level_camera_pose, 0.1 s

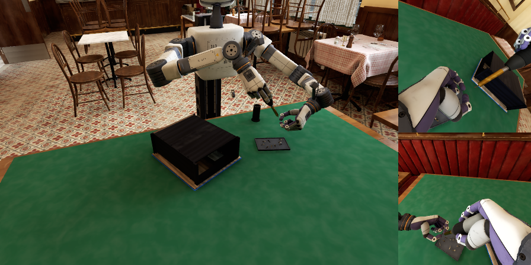R 254 402 859, 54 81 22, 17 15 -97, 26, tips 14 22 124, 24 62 126, 7 64 126, -10 43 56, -22 42 51. L 335 550 896, -90 36 26, 16 -28 95, 3, tips 18 -34 106, 18 -60 108, 6 -44 73, -10 -40 66, -21 -39 59. Base. Camera 1441, -2 55 83, 100 4 0
R563601465554581522517515403026t500500500i500500500m500500500r500500500l500500500 L584637474410536526516472595003t500500500i500500500m500500500r500500500l500500500 B500500500

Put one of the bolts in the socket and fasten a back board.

R560599463551584521516515402011t503525493i499488496m499487494 L583640474419547534524475594003m500500501
